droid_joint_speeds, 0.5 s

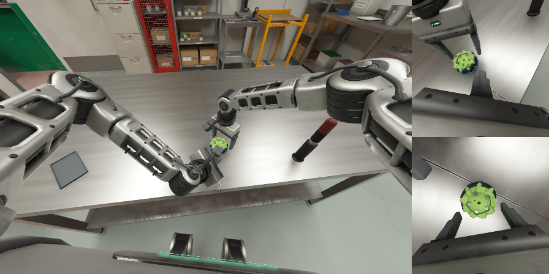R joints 89 6 -122 67 103 -59 -83, 502 -34 38, 1 1 -100, 63 77 1, 88. L joints 82 17 -131 120 -1 -67 -97, 389 -16 64, 68 -41 -60, -71 -59 -40, 0. Torso joints 408. Base. Head 5 50. Camera 117 7 517, 64 6 -77, 9 -100 0

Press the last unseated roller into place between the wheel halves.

[-0.01, 0.19, 0.05, 0.30, -0.10, 0.27, -0.76, 0.20, -0.02, 0.00, 0.01, -0.02, -0.01, 0.01, -0.01, 1.00, 0.004, 0.000, 0.000, 0.000, 0.00, 0.00]
